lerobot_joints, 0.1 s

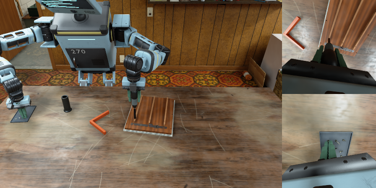R joints 122 48 -117 95 -90 66 29, 526 -297 775, 0 1 -100, 30 -95 -1, 2. L joints 102 50 -61 89 -102 105 -150, 560 341 921, 1 0 -100, 9 100 1, 36. Torso joints 378. Base. Camera 1488 388 1587, -83 -1 -56, -1 100 0
{"right_j1.pos": 122.5, "right_j2.pos": 48.0, "right_j3.pos": -116.8, "right_j4.pos": 95.3, "right_j5.pos": -89.8, "right_j6.pos": 65.6, "right_j7.pos": 29.3, "right_grip.pos": 2, "left_j1.pos": 101.9, "left_j2.pos": 49.5, "left_j3.pos": -61.0, "left_j4.pos": 89.2, "left_j5.pos": -102.1, "left_j6.pos": 105.0, "left_j7.pos": -150.1, "left_grip.pos": 33, "t1.pos": 377.9, "forward.pos": 0.0, "left.pos": 0.0, "turn_left.pos": 0.0}

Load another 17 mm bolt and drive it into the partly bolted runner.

{"right_j1.pos": 122.8, "right_j2.pos": 48.1, "right_j3.pos": -116.7, "right_j4.pos": 95.5, "right_j5.pos": -89.8, "right_j6.pos": 65.8, "right_j7.pos": 29.3, "right_grip.pos": 0, "left_j1.pos": 102.9, "left_j2.pos": 49.8, "left_j3.pos": -62.6, "left_j4.pos": 88.8, "left_j5.pos": -101.1, "left_j6.pos": 104.0, "left_j7.pos": -150.2, "left_grip.pos": 0, "t1.pos": 377.1, "forward.pos": 0.0, "left.pos": 0.2, "turn_left.pos": 0.0}
